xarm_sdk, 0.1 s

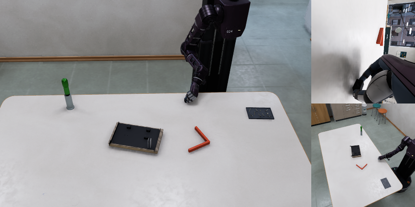R 326 -352 14, -2 -71 -71, 100 -3 0, 8, tips 13 25 104, 13 55 105, 6 37 56, -8 35 50, -18 34 45. Base. Camera 1756 -918 1328, -73 19 -66, 24 97 1
arm.set_servo_cartesian([325.9, -351.7, 13.7, -180.0, 45.0, 88.1])
arm.set_gripper_position(88)
arm.move_thumb(12.7, 24.7, 104.2)
arm.move_index(13.3, 54.7, 104.8)
arm.move_middle(5.7, 36.6, 56.2)
arm.move_ring(-8.4, 35.1, 49.7)
arm.move_little(-18.2, 34.0, 45.3)
base.move(0.0, 0.0, 0.0)

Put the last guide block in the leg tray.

arm.set_servo_cartesian([326.0, -351.8, 13.5, -179.9, 45.0, 88.1])
arm.set_gripper_position(0)
arm.move_thumb(13.5, 28.7, 103.2)
arm.move_index(13.9, 50.7, 103.7)
arm.move_middle(5.6, 36.6, 56.1)
arm.move_ring(-8.5, 34.7, 49.9)
arm.move_little(-17.4, 33.3, 46.0)
